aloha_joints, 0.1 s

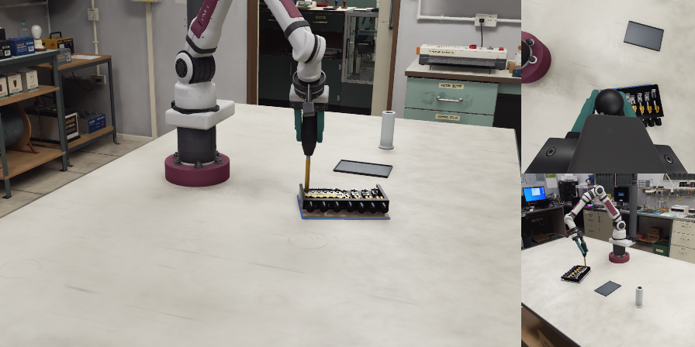R joints 27 26 108 2 78 -163, 316 -58 159, -9 47 -88, 99 17 -1, 36. Camera 661 -1350 532, -32 89 -33, 94 34 1
[0.470, 0.451, 1.893, 0.043, 1.364, -2.841, 0.45]

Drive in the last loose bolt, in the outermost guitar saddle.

[0.470, 0.454, 1.899, 0.050, 1.348, -2.841, 0.00]
